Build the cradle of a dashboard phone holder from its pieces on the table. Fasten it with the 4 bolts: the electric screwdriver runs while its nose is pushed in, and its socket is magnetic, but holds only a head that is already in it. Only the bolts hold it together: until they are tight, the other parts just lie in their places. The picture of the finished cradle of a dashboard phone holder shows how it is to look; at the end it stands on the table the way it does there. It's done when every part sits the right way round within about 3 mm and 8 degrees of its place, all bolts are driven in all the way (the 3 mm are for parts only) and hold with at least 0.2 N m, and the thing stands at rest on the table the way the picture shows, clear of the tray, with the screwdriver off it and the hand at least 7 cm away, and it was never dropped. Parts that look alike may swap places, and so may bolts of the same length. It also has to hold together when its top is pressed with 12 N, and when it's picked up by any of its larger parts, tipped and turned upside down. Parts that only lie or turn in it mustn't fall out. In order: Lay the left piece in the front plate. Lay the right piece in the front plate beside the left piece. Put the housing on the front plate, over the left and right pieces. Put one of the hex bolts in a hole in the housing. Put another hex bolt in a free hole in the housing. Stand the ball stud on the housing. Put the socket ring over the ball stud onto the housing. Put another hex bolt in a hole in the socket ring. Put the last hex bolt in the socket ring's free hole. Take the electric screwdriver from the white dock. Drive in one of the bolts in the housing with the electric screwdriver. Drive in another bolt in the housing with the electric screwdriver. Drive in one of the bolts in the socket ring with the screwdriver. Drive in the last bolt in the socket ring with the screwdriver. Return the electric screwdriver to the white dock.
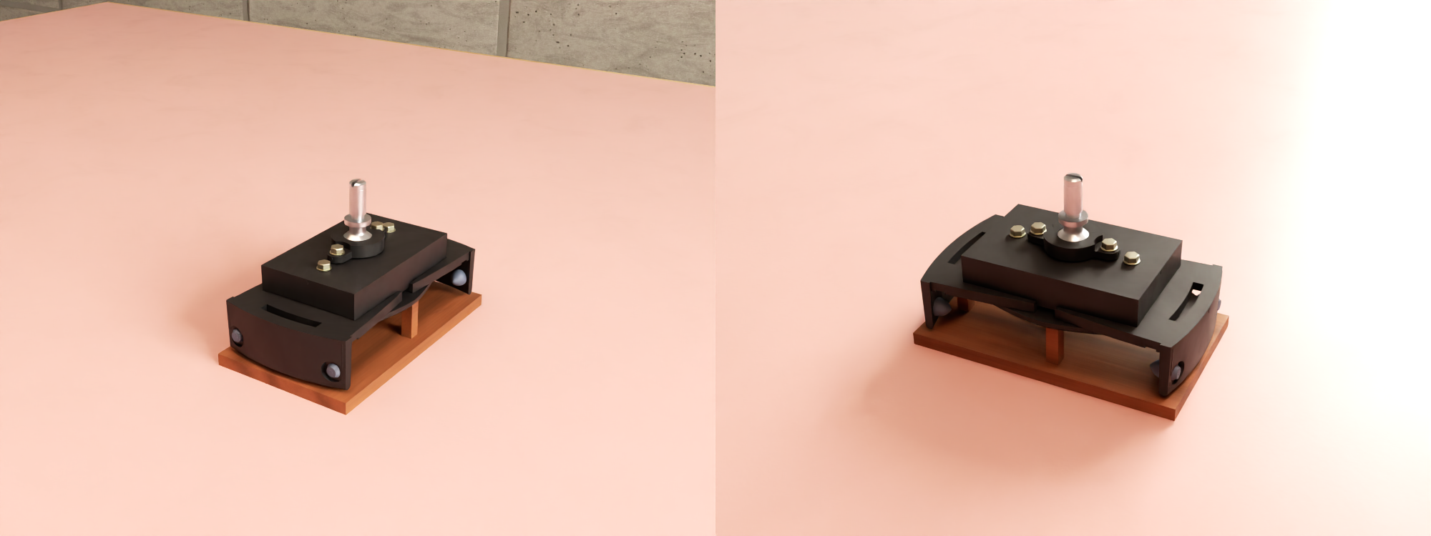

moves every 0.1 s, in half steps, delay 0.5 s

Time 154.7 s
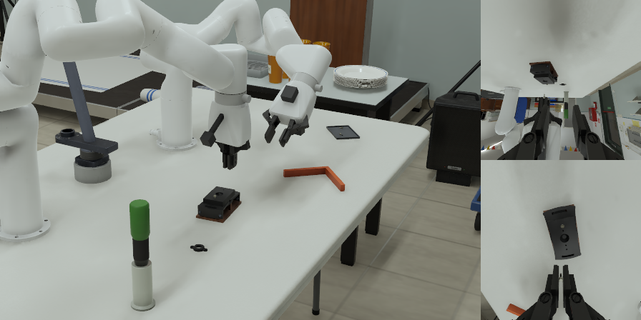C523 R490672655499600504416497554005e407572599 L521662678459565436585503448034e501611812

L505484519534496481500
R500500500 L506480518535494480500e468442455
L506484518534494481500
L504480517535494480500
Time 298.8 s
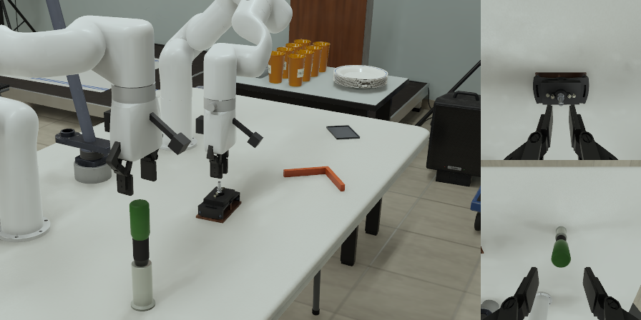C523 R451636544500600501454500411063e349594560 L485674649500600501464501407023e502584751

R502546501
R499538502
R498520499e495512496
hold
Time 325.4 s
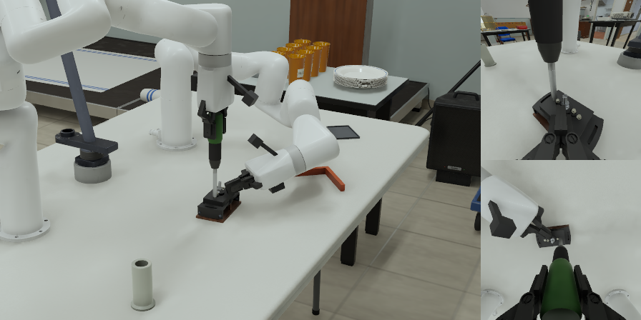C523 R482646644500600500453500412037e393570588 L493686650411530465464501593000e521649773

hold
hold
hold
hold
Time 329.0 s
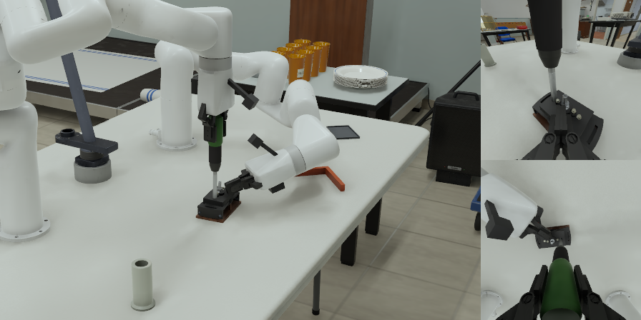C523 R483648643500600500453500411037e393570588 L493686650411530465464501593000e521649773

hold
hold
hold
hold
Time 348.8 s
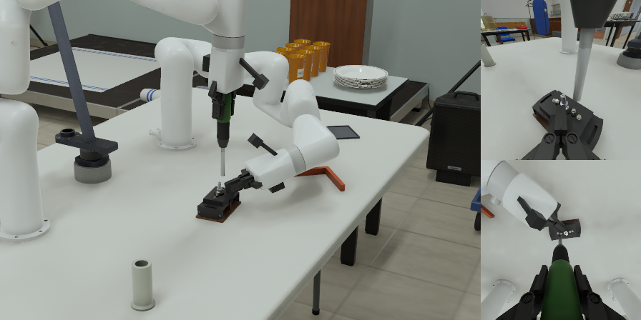C523 R487639656494600501454498411037e388563631 L493686650411530466464501593000e521649773

hold
hold
hold
R500498500
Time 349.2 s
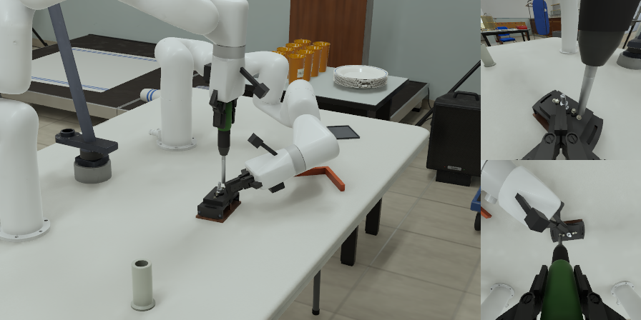C523 R487645656494600501454498411037e389563632 L493686650411530466464501593000e521649773

hold
hold
hold
hold
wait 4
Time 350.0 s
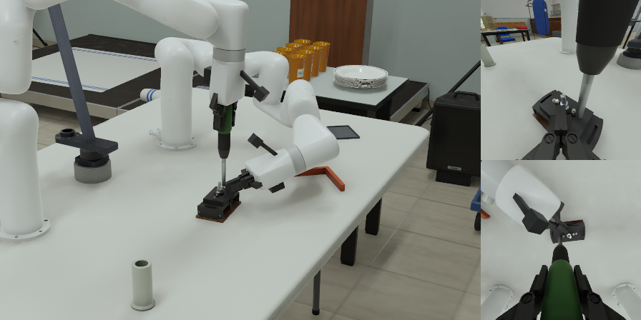C523 R488645656494600501454498411037e389563632 L493686650411530466464501593000e521649773

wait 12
R497500500
R497502500
hold
hold
hold
hold
hold
hold
hold
hold
hold
hold
hold
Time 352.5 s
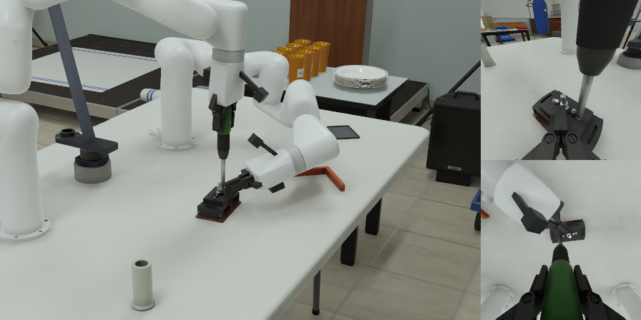C523 R487646656494600501454498411037e389563632 L493686650411530466464501593000e521649773

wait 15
R500500500
R500506500
R499510502
R497512500
R497510500
R496510499
hold
hold
hold
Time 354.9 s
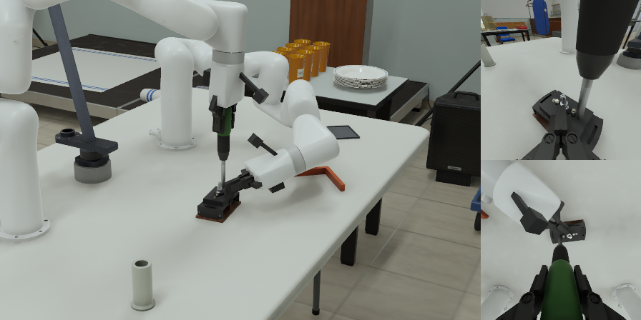C523 R487647656494600501454498411037e389563632 L493686650411530466464501593000e521649773

hold
hold
hold
hold
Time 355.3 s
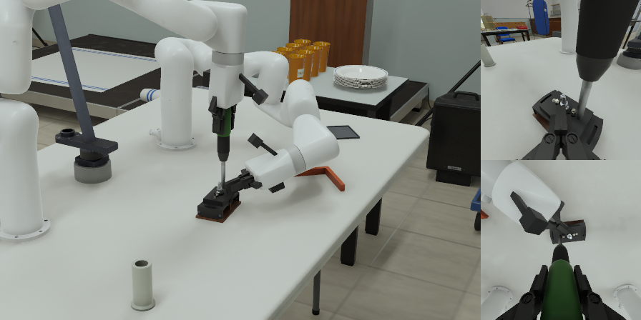C523 R487647656494600501454498411037e389563632 L493686650411530466464501593000e521649773

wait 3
R496510499
R496512499
hold
R497512500
hold
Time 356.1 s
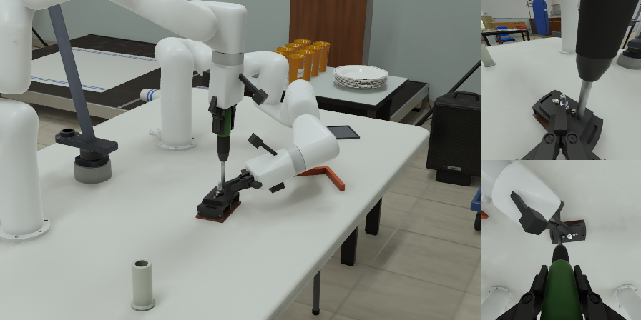C523 R487647656494600501454498411037e389563632 L493686650411530466464501593000e521649773

hold
R496512499
hold
hold
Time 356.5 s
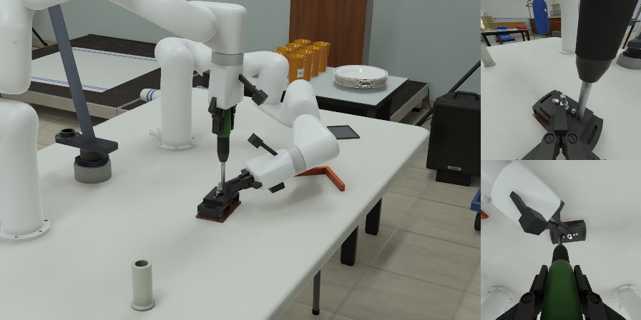C523 R487648656495600501454499411037e389563632 L493686650411530466464501593000e521649773

R496512499
hold
hold
R496512499
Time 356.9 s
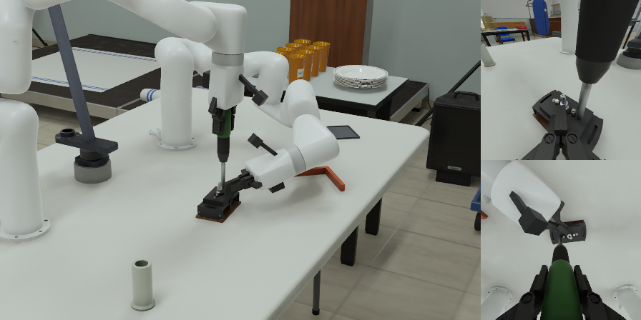C523 R487648656494600501454499411037e389563632 L493686650411530466464501593000e521649773

hold
R496514499
hold
hold
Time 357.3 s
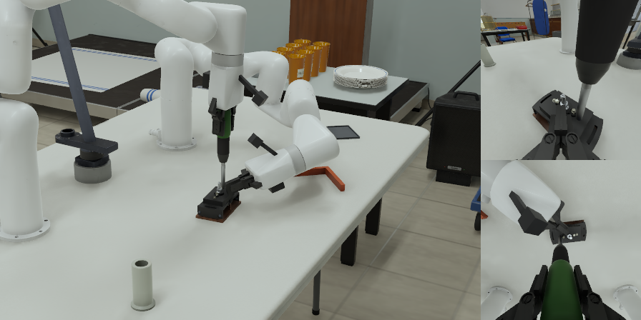C523 R487648656494600501454499411037e389563632 L493686650411530466464501593000e521649773

R496512499
hold
hold
R496512499
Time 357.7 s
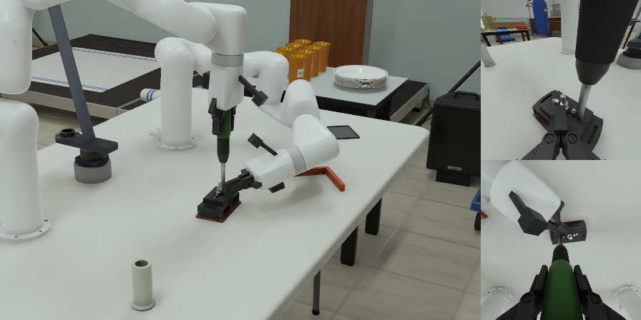C523 R487648656494600501454499411037e389563632 L493686650411530466464501593000e521649773

hold
R496514499
hold
hold
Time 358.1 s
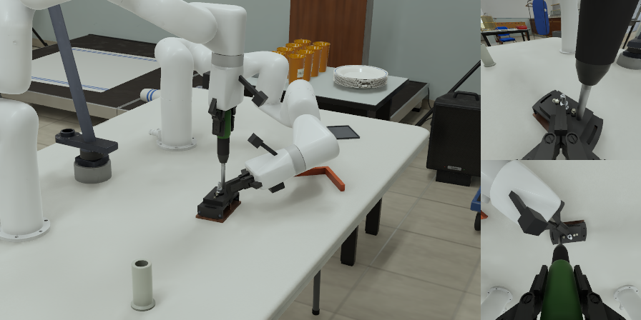C523 R487649656495600501454499411037e389563632 L493686650411530466464501593000e521649773

hold
hold
hold
hold
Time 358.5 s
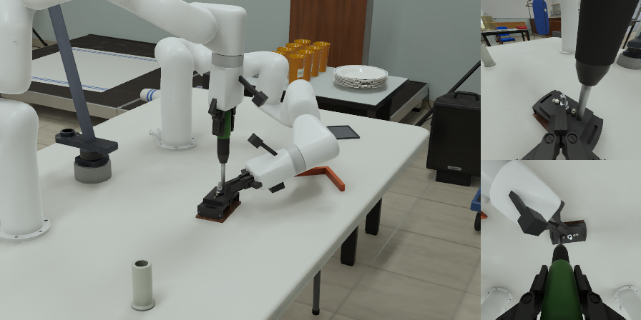C523 R487649656494600501454499411037e389563632 L493686650411530466464501593000e521649773

hold
hold
hold
hold
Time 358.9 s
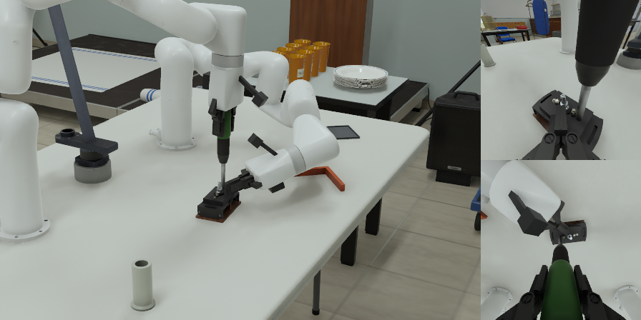C523 R487649656494600501454499411037e389563632 L493686650411530466464501593000e521649773

hold
hold
R496512499
hold
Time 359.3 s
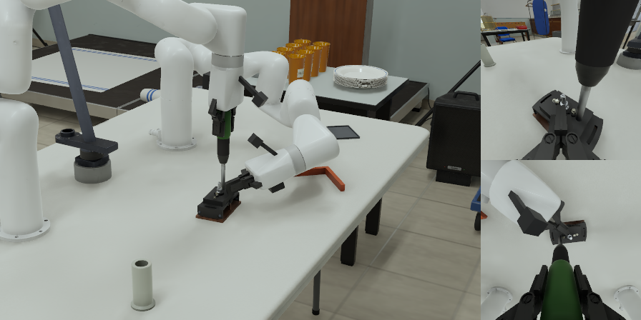C523 R487649656494600501454499411037e389563632 L493686650411530466464501593000e521649773

hold
R496514499
hold
hold
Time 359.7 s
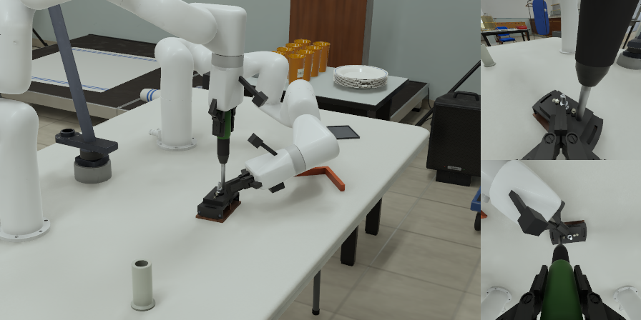C523 R487649656494600501454499411037e389563632 L493686650411530466464501593000e521649773

R496512499
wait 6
R496506499
R496498499
R496492499
R496488499
R496488499
R498488499
R500494500 L497518503
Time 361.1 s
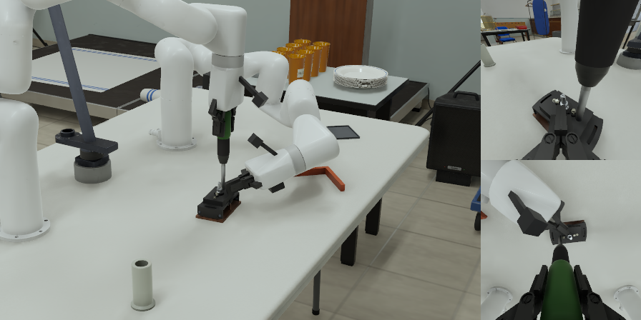C523 R487649656494600501454499411037e389563632 L493686650411530466464501593000e521649773

hold
hold
hold
hold
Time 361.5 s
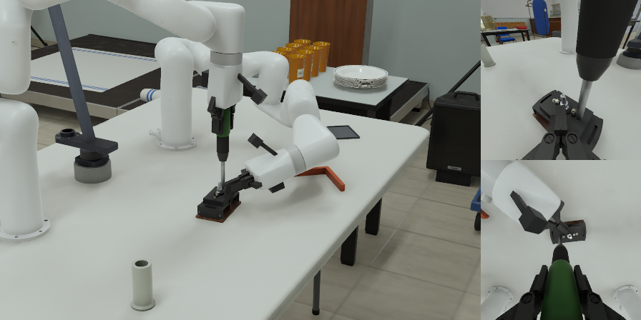C523 R486647656495600501454499411037e388563630 L493686650411530466464501593000e521649773

hold
hold
hold
hold
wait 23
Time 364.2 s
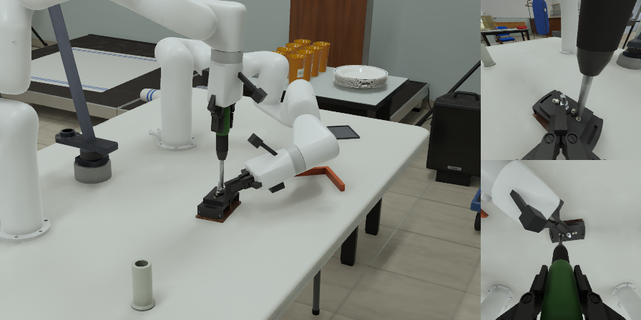C523 R486647656494600501454498411037e389563631 L493686650411530466465501593000e521649773

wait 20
R500494500
R500484500
R502472501
R502460504
R500460503
R502464501
R501478498
hold
hold
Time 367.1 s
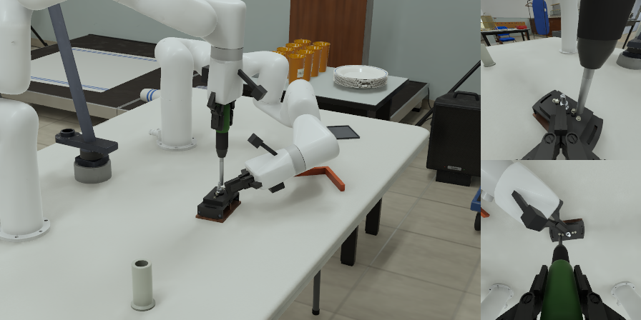C523 R486643656494600501454498411037e388563630 L493686650411530466465501593000e521649773

hold
hold
hold
hold
